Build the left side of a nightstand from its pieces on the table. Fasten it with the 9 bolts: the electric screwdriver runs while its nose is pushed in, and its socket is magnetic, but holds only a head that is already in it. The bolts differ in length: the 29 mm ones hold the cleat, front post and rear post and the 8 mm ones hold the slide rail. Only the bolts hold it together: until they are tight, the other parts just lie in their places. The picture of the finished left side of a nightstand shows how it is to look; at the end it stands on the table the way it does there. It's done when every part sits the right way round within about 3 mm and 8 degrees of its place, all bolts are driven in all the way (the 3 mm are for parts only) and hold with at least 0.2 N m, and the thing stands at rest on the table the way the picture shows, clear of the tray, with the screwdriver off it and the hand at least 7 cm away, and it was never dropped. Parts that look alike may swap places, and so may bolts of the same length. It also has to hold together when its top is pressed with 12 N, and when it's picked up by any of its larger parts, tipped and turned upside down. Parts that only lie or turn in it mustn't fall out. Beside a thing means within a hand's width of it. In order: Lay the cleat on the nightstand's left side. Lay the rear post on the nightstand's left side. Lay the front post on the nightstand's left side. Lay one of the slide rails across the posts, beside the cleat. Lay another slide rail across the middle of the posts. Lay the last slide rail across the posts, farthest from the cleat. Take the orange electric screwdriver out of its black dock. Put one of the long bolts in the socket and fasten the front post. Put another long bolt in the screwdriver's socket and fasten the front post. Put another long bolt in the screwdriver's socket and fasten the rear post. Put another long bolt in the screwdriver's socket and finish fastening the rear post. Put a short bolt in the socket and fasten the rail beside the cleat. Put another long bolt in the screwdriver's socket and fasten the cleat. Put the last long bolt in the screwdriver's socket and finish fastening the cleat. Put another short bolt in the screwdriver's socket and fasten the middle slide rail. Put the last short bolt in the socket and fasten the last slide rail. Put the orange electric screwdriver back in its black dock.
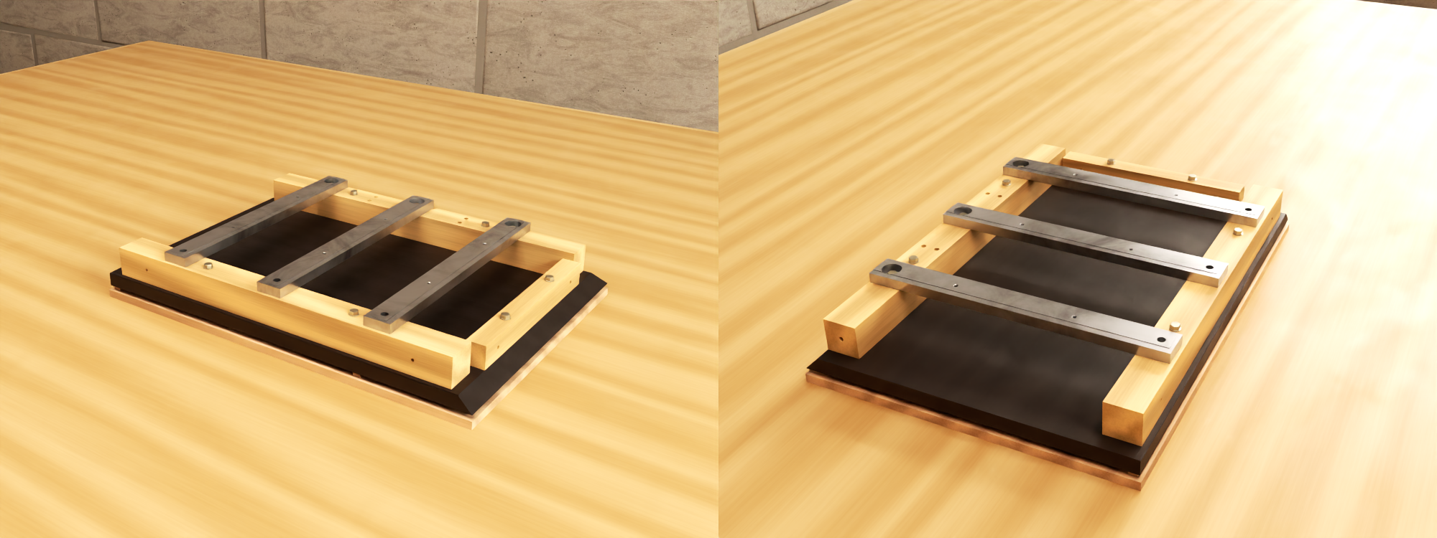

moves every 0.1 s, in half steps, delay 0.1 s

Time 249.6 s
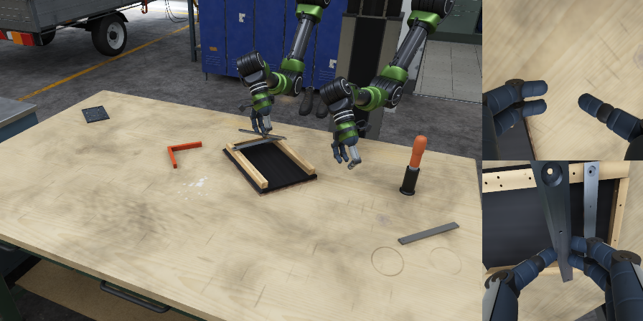C533 R516664553505600507458496591012t500486644i512516645m488513645e546649630 L581672510513599495524492403032t500525629i512476631m488476631e630642587

hold
hold
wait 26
Rt500517492
hold
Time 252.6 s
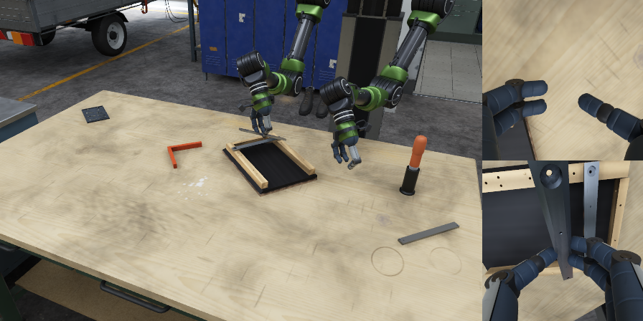C533 R516664553505600507458496591012t500486644i512516645m488513645e546649630 L581672510513599495524492403032t500525629i512476631m488476631e630642587

hold
Rt500516493
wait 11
R503498500
R501500499503500497500
R503506494506502494500
